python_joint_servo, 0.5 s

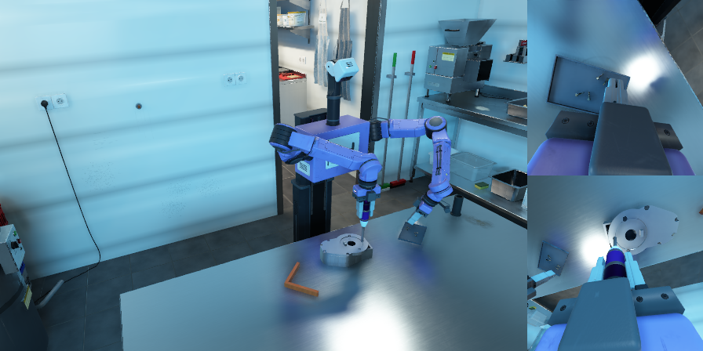R joints 134 37 48 110 -37 -82 94, 464 -158 198, 0 0 -100, -27 -96 0, 35. L joints 105 40 49 96 -29 -75 -88, 437 162 37, -36 -28 -89, -61 79 0, 2. Torso joints 700. Base. Camera 1367 -1051 964, -81 41 -43, 47 88 -5
right.servo_j([2.338, 0.641, 0.837, 1.921, -0.645, -1.437, 1.644])
right.gripper.move(0.035)
left.servo_j([1.831, 0.698, 0.849, 1.677, -0.509, -1.302, -1.541])
left.gripper.move(0.002)
torso.move(0.700)
base.move(0.000, 0.000, 0.000)

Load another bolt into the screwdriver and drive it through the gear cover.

right.servo_j([2.328, 0.646, 0.833, 1.923, -0.657, -1.427, 1.637])
right.gripper.move(0.025)
left.servo_j([2.097, 0.559, 0.650, 1.895, -0.758, -0.875, -0.799])
left.gripper.move(0.000)
